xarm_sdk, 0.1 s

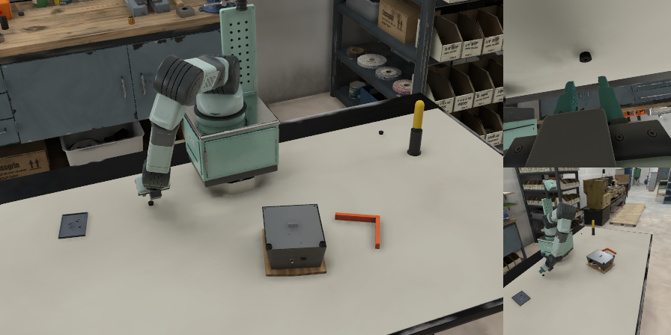R 42 -284 55, -71 0 -71, -1 -100 0, 32. Camera 1723 -533 1198, -79 28 -54, 35 94 -3
arm.set_servo_cartesian([41.5, -284.5, 55.3, 179.8, 45.1, -0.5])
arm.set_gripper_position(288)

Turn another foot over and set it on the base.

arm.set_servo_cartesian([41.4, -286.0, 43.4, 179.8, 45.0, -0.5])
